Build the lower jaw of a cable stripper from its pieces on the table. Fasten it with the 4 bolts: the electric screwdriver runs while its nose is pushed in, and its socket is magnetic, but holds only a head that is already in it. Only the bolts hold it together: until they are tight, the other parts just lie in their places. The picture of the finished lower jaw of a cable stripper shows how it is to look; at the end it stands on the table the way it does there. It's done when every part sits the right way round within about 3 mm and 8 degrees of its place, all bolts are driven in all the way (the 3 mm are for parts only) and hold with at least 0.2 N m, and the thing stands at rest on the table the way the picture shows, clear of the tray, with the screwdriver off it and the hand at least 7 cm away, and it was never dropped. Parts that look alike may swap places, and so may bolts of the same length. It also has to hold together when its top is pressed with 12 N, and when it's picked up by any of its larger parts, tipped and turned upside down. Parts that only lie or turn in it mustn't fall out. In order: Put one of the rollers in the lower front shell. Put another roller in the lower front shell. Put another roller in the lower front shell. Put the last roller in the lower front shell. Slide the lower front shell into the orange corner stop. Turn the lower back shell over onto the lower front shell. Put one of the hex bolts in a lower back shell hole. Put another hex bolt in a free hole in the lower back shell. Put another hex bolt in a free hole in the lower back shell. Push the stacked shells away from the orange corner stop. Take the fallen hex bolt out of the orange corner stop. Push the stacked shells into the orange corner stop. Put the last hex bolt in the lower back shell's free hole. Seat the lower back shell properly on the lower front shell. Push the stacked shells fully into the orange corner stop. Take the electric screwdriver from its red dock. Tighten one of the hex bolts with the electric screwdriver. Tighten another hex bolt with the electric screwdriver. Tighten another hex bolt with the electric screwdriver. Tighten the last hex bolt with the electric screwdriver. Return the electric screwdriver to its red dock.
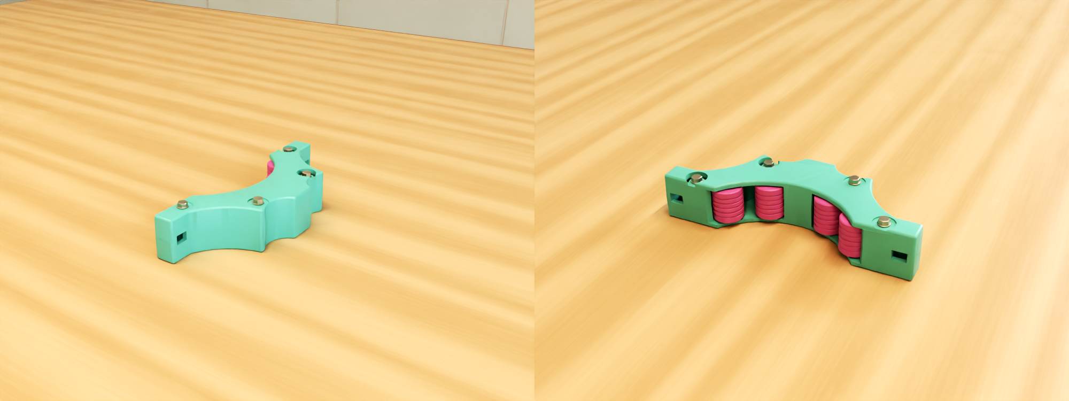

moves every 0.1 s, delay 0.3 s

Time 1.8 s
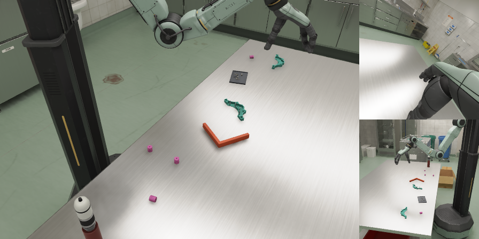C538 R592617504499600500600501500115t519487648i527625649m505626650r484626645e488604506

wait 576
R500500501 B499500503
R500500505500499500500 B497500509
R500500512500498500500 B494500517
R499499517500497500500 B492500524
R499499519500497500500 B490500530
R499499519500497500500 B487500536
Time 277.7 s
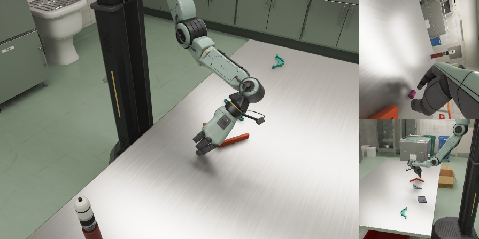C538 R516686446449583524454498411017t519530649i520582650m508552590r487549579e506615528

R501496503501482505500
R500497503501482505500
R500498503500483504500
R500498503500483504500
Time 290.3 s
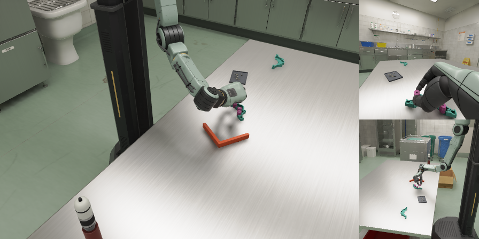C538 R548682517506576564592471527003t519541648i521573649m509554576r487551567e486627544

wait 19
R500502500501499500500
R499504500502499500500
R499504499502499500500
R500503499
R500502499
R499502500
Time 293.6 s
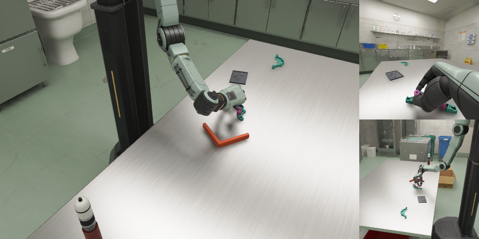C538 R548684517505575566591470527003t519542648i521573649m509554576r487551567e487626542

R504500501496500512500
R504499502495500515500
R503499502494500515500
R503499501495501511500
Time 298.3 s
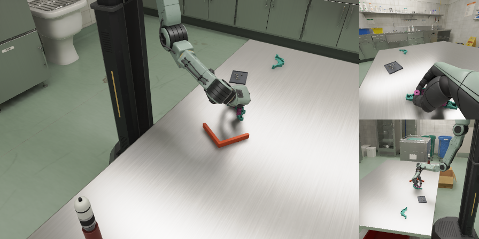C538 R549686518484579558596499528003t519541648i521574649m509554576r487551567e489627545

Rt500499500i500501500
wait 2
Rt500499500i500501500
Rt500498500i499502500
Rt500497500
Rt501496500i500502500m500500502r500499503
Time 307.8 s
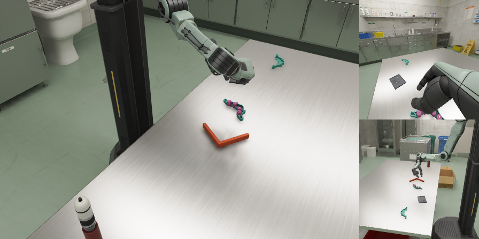C538 R549657518484579559596499528013t519534649i520579651m508552589r487549580e489597545

R501500499500502500500
R503500498499504500500i500499500
R504500497498507500500t500497500i500502500
R505501495498511499500t500493499i499506499
R507501494497515499500t500491499i499508499
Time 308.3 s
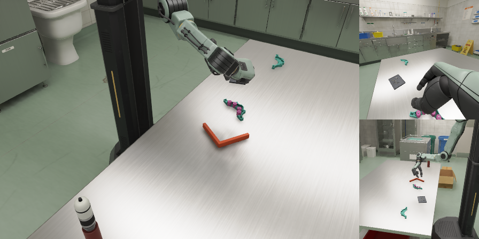C538 R550657517485580559597499525013t519534649i520579651m508552589r487549580e489597545

R508501493496517500500t500494500
R508501494496518500500
R508502494496518500500
R508502495496518500500
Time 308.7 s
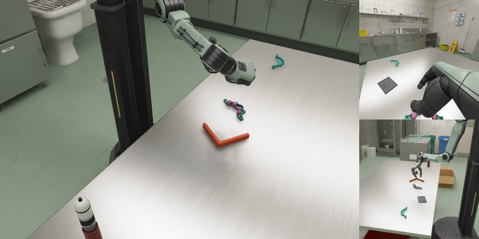C538 R553657515498582557600499505025t519526648i520586650m508552590r487549580e485599551

R508502495496518500500
R508502495496518501500
R508502495496517501500
R508502496496517501500
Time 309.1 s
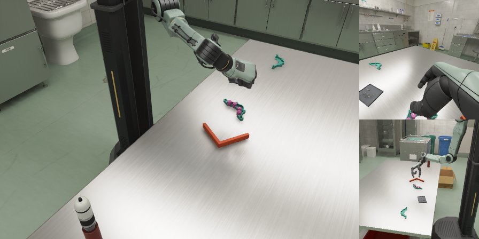C538 R557658512511585552598500481026t519525649i519587650m508552590r487549580e481601558

R508503496496518501500
R507503497496518502500
R506504497497518502500
R506504498497518502500
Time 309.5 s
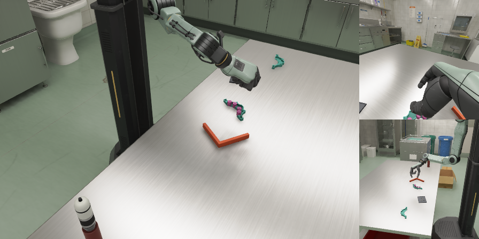C538 R562659509523588541588500452026t519525649i519587650m508552590r487549580e476602569

R507503498497518502500
R506504498497518502500
R506505498497517503500
R505505499497517503500
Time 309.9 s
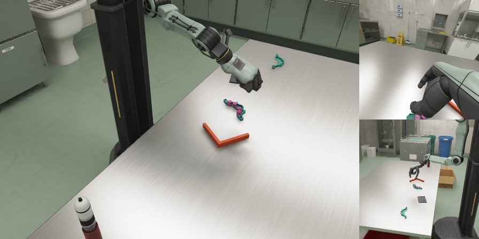C538 R565661507529591530571500430026t519525649i519587650m508552590r487549580e471602576

R504505499497518503500
R503505500498518503500
R503504500498517503500
R503504500498517504500
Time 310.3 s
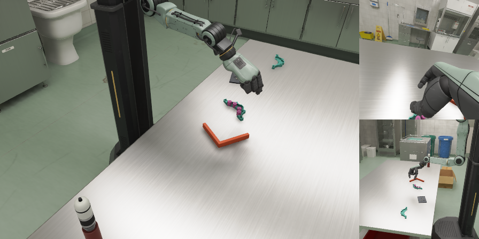C538 R567663506531593519550500413026t519525649i519587650m508552590r487549580e468602579

R503505501499518504500
R503505501499518504500
R502505501499518504500
R500505501500518504500
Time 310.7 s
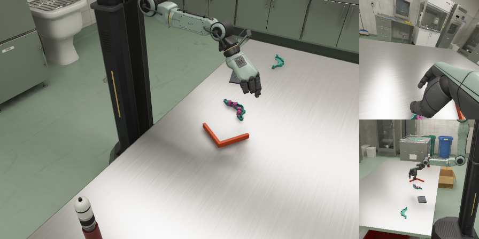C538 R568665506530595508525500403026t519525649i519587650m508552590r487549580e468602577

R500505501500517504500
R500505502500517504500
R500505502501518504500
R499505502501518504500
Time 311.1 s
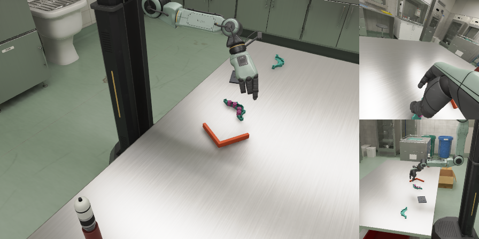C538 R568668506526597499498500400026t519525649i519587650m508552590r487549580e473602574

R499505503501517504500
R498506503502517504500
R497507503502518504500
R497506503502518504500
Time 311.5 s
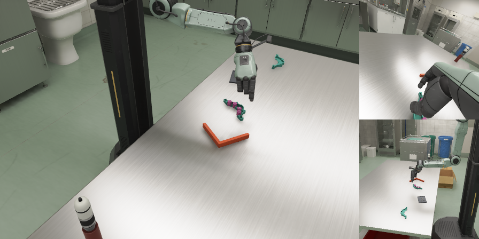C538 R568670506519598494471499404026t519525649i519587650m508552590r487549580e481602570

R497506504503517503500
R496506504503517503500
R495506504503517504500
R495506505503517504500
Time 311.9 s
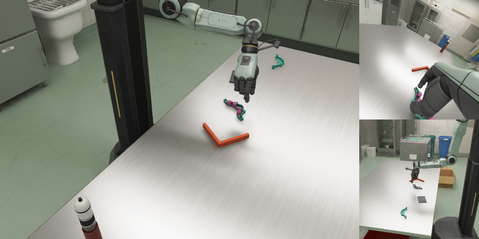C538 R566673508513599492446500416026t519525649i519587650m508552590r487549580e491601567

R495507504503518503500
R495508504503518502500
R494508505503517502500
R494508505504517503500
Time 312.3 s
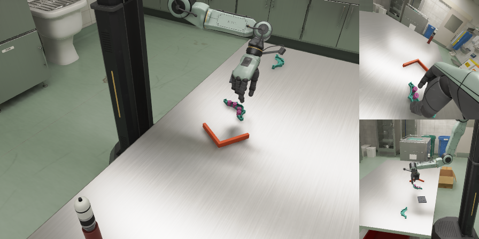C538 R563676510506600493426500433026t519525649i519587650m508552590r487549580e500598564

R495508505504517502500
R496509504503514501500
R496510503503510501500
R497508501502506501500
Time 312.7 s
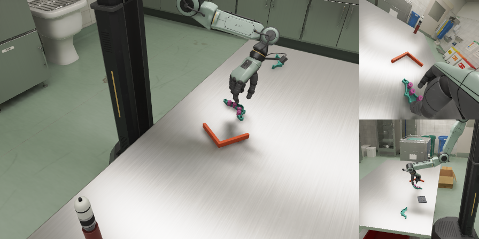C538 R561679512502600496412500452026t519525649i519587650m508552590r487549580e507596561

R499506500
R499504501501501500500
hold
R501500499500500500500
